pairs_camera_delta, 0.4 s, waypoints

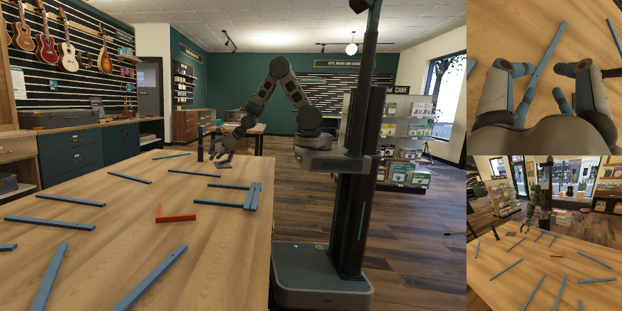R -95 9 1312, -66 68 32, 38 -7 92, 56, tips 0 -37 157, 37 0 158, 0 37 157, -38 0 158. Base. Camera 398, 4 -98 -21

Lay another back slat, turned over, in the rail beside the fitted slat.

position x=-4 y=-5 z=+1 rotation rx=+15.0 ry=-19.2 rz=-16.7 grip=+1 thumb thumb_x=+0 thumb_y=+0 thumb_z=+0 index index_x=+0 index_y=+0 index_z=+0 middle middle_x=+0 middle_y=+0 middle_z=+0 ring ring_x=+0 ring_y=+0 ring_z=+0
